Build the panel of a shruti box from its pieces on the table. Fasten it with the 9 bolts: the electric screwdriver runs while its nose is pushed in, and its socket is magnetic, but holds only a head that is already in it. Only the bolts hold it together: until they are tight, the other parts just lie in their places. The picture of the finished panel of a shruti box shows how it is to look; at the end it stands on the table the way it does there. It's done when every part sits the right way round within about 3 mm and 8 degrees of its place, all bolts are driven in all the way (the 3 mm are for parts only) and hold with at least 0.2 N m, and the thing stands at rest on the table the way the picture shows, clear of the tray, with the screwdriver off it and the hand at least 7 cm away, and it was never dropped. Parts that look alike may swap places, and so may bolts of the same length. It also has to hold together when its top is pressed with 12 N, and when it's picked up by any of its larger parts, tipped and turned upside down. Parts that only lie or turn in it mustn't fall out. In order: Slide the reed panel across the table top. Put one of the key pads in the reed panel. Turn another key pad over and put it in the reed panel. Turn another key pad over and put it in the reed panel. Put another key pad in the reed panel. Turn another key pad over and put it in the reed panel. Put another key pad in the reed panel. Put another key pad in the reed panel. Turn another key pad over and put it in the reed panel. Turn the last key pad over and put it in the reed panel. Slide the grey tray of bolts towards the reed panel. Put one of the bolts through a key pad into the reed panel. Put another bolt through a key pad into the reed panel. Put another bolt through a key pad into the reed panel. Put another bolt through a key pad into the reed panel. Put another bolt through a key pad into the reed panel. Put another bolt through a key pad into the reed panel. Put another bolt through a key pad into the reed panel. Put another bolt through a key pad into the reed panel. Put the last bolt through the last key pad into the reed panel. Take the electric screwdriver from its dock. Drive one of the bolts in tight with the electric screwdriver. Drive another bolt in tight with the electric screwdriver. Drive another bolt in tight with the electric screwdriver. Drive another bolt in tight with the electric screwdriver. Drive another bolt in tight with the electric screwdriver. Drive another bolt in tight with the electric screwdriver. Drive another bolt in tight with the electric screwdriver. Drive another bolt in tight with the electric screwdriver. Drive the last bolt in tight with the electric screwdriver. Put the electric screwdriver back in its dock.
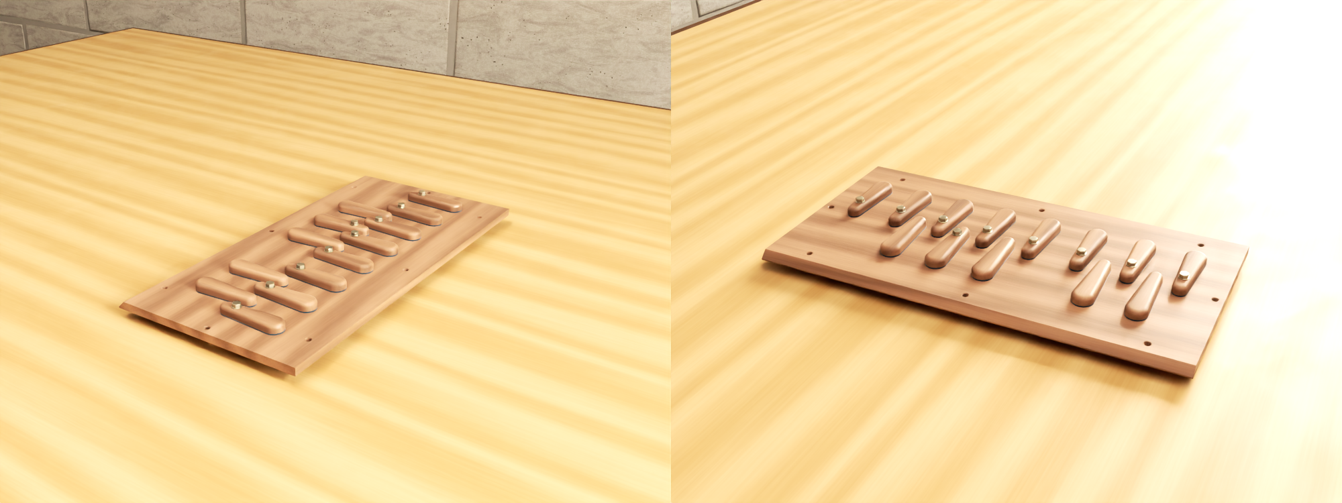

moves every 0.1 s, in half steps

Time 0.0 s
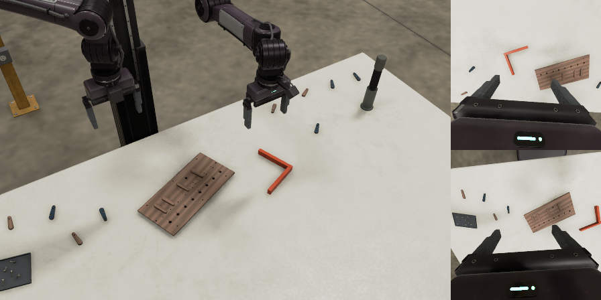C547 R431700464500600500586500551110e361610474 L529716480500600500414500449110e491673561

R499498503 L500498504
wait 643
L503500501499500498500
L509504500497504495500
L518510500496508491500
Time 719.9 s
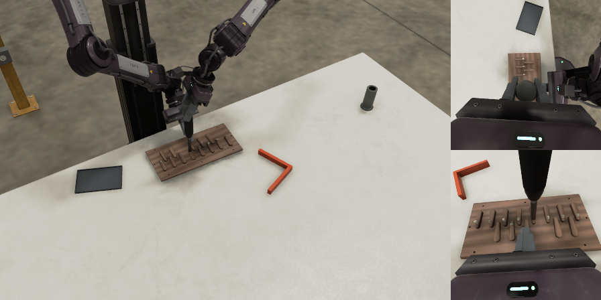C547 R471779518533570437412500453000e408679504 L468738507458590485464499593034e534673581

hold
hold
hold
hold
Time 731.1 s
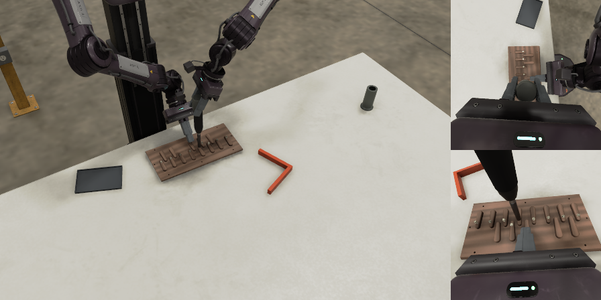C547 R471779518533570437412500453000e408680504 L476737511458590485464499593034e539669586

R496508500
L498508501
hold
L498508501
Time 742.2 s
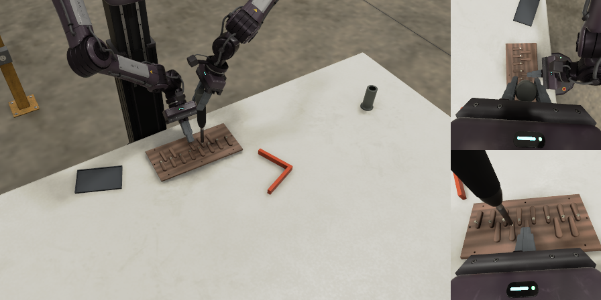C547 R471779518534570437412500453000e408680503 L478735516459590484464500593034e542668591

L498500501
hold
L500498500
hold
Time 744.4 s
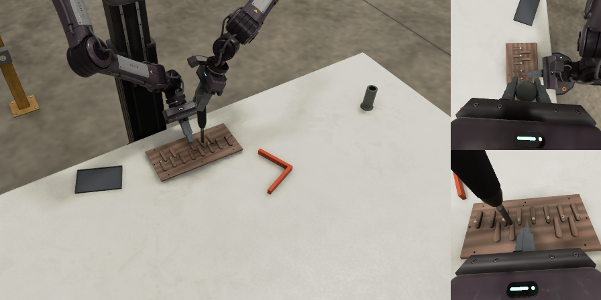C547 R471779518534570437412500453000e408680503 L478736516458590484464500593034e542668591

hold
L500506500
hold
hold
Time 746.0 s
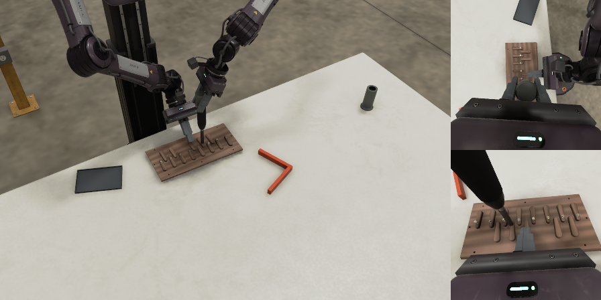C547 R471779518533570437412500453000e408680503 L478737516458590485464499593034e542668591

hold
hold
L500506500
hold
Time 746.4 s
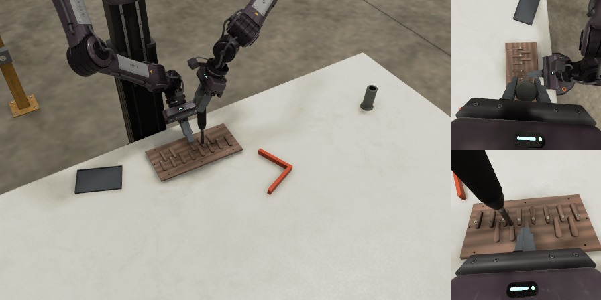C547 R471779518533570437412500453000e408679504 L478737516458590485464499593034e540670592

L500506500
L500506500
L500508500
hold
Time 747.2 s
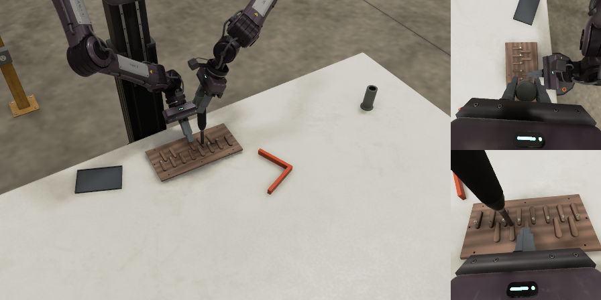C547 R471779518533570437412500453000e408679504 L479738516458589485464499593034e540670592

hold
L500508500
hold
hold
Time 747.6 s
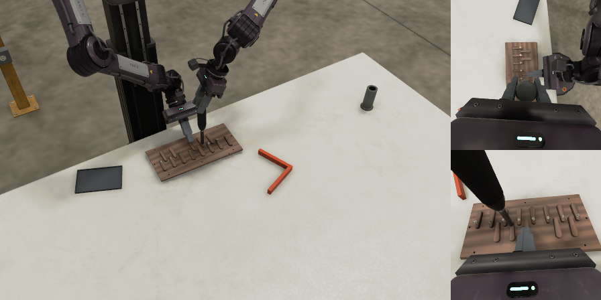C547 R471779518533570437412500453000e408679504 L479738516458589485464499593034e540671592

hold
hold
hold
L500508500
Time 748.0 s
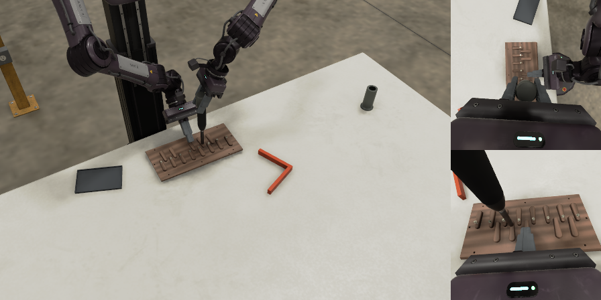C547 R471779518533570437412500453000e408679504 L479738516458589485464499593034e540671592

hold
hold
hold
hold
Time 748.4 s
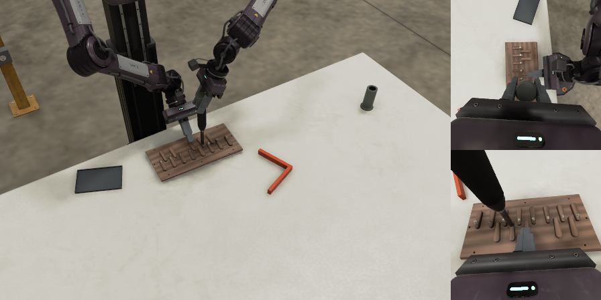C547 R471779518533570437412500453000e408679504 L479738516458589485464499593034e540671592

hold
hold
L500508500
hold
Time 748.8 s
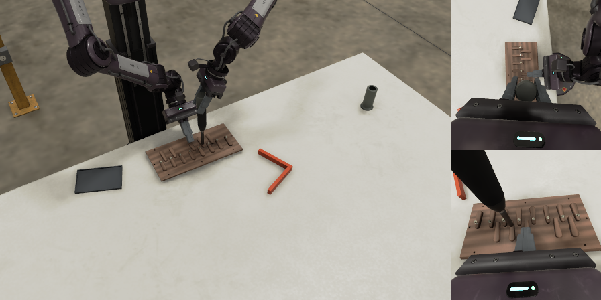C547 R471779518533570437412500453000e408679504 L479739516458589485464499593034e540671592

hold
hold
hold
hold
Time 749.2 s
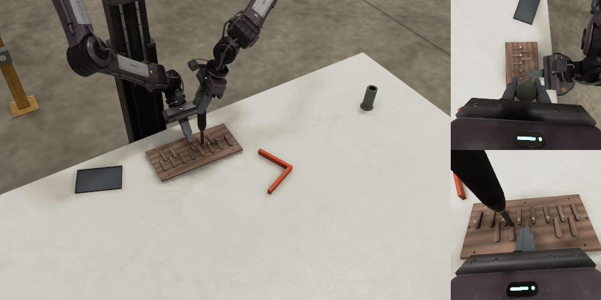C547 R471779518533570437412500453000e408679504 L479739516458589484464499593034e540671592

L500508500
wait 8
L500506500
hold
hold
hold
hold
Le478534510
hold
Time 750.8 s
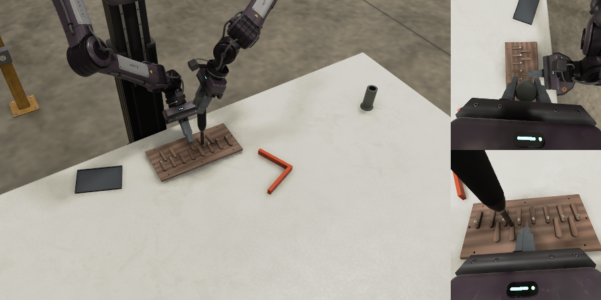C547 R471779518533570437412500453000e408679503 L479738516458589485464499593034e538674592

hold
L500502500
L500492500e505490497
L502482499e513480496
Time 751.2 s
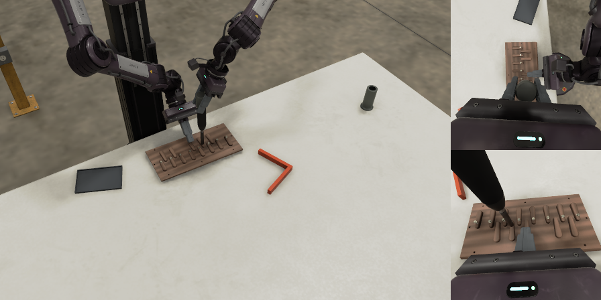C547 R471779518533570437412500453000e408679503 L479738516458590485464499593034e538674593

L506472499e519472493
L515468499e523466493
L522484500e521470501
L524498499
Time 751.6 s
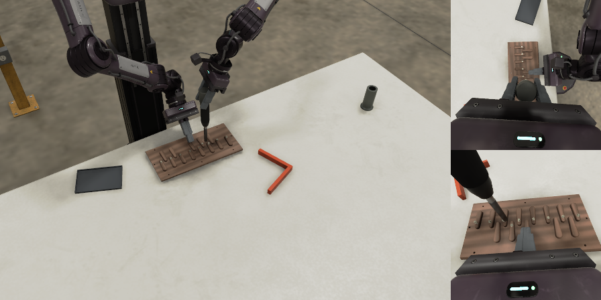C547 R471779518533570437412500453000e408679503 L482733516459590484464500593034e542668592

L513500500
hold
hold
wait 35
L498498501
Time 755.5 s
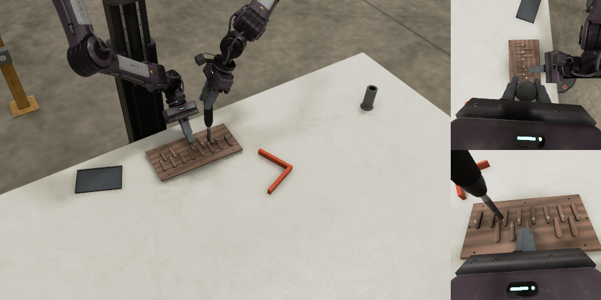C547 R471779518533570437412500453000e408679504 L484734515459590484464500593034e543667593

L498502501
L498506501
hold
L498500501
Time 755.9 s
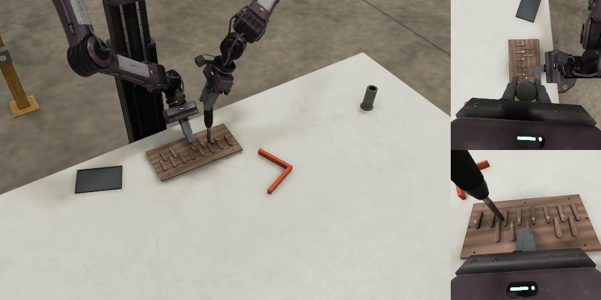C547 R471779518533570437412500453000e408679504 L484735515459590484464500593034e543667593

hold
hold
L497498499
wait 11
L499498503
L499500503
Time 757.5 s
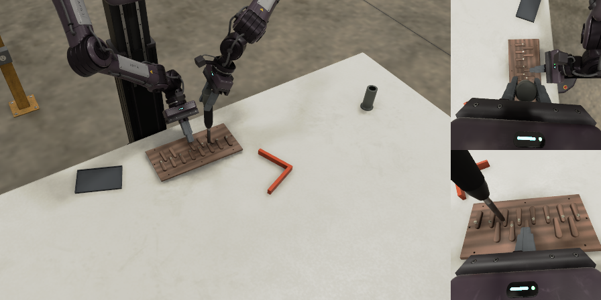C547 R471779518533570437412500453000e408679504 L484735516459590484464500593034e543668593

hold
L498500501
hold
L496500500
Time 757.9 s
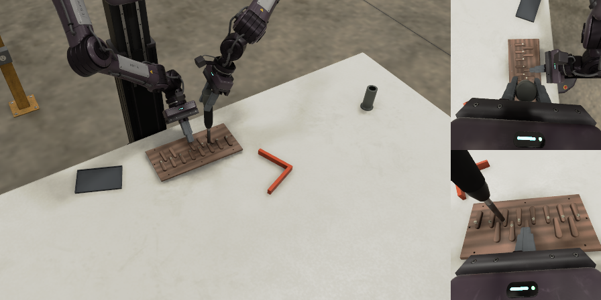C547 R471779518533570437412500453000e408679504 L484736516459590484464500593034e543668593

hold
hold
L499498503500500500500
hold
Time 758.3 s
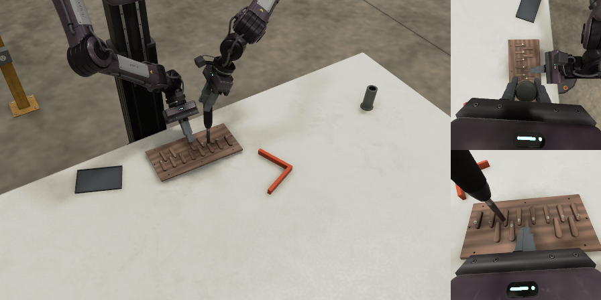C547 R471779518533570437412500453000e408679504 L484736516459590484464500593034e542668593

hold
hold
hold
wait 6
L498500501
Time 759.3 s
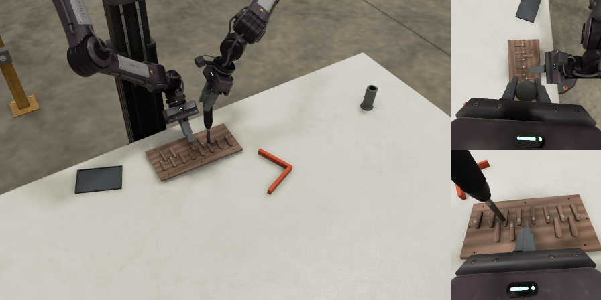C547 R471779518533570437412500453000e408679504 L484736516459590484464500593034e543668593

L498504501
L500506500
L498506501
L498506501
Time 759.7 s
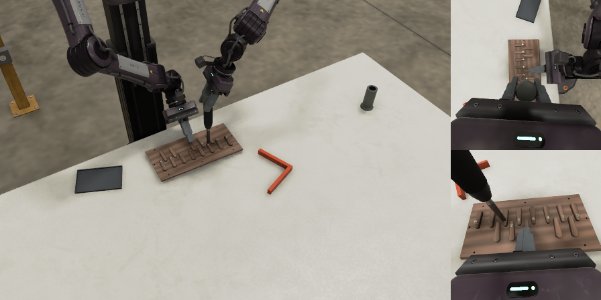C547 R471779518533570437412500453000e408679504 L484736515458589484464500593034e542668593

L499508503
hold
hold
L504508503
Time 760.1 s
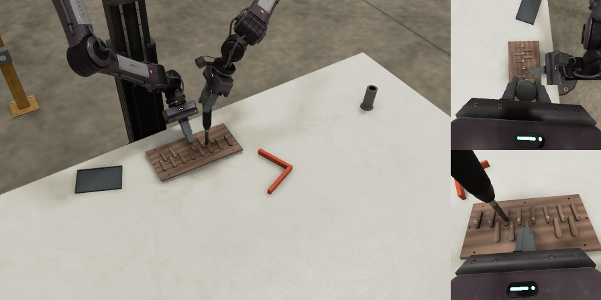C547 R471779518534570437412500453000e408679504 L483736515456588483465500593034e542668594

L504508503
L502508504
hold
L504508505
L504510505
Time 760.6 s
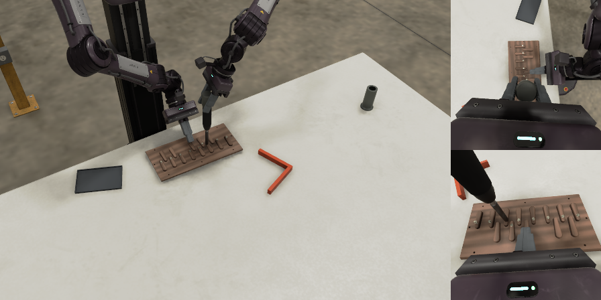C547 R471779518534570437412500453000e408679504 L483737515457589483465500594034e542668594

hold
hold
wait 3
Le490516498
hold
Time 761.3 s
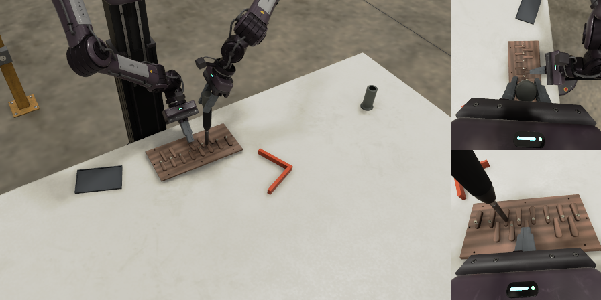C547 R471779518533570437412500453000e408679503 L483737515456588483464500593034e541670594

hold
L504500505
L503492505
L502484504
